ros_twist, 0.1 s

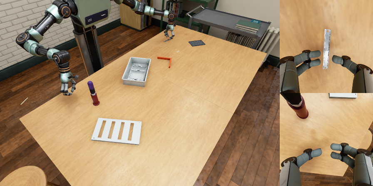R 457 -538 138, 22 -23 -95, 47 -83 30, 20, tips 0 -19 129, 12 18 131, -12 18 131. L 420 662 30, 0 0 -100, 97 -24 1, 26, tips 0 22 129, 12 -21 131, -12 -21 131. Base. Camera 1256 -785 877, -45 52 -72, 76 65 -1

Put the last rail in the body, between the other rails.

right_twist: {linear: {x: 0.000, y: 0.000, z: 0.000}, angular: {x: 0.00, y: 0.00, z: 0.00}}
right_gripper: {position: 0.019}
right_thumb: {thumb_x: 0.000, thumb_y: 0.000, thumb_z: 0.000}
right_index: {index_x: 0.000, index_y: 0.000, index_z: 0.000}
right_middle: {middle_x: 0.000, middle_y: 0.000, middle_z: 0.000}
left_twist: {linear: {x: 0.000, y: -0.003, z: -0.070}, angular: {x: 0.00, y: 0.00, z: 0.00}}
left_gripper: {position: 0.025}
left_thumb: {thumb_x: 0.000, thumb_y: 0.000, thumb_z: 0.000}
left_index: {index_x: 0.000, index_y: 0.000, index_z: 0.000}
left_middle: {middle_x: 0.000, middle_y: 0.000, middle_z: 0.000}
cmd_vel: {linear: {x: 0.000, y: 0.000}, angular: {z: 0.00}}
